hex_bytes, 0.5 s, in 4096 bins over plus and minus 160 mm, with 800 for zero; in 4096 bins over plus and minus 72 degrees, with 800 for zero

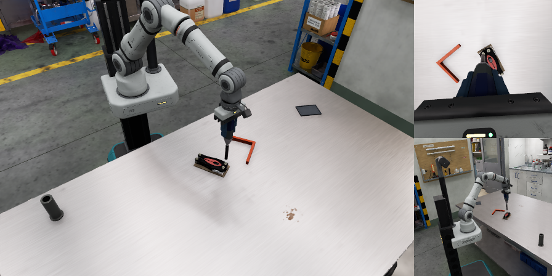R 95 760 811, 1 100 -2, -78 0 -63, 34. Base. Camera 979, 1 70 71, 100 -2 0

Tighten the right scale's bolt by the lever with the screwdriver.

8047FF8C98027F17FFFFF800800800
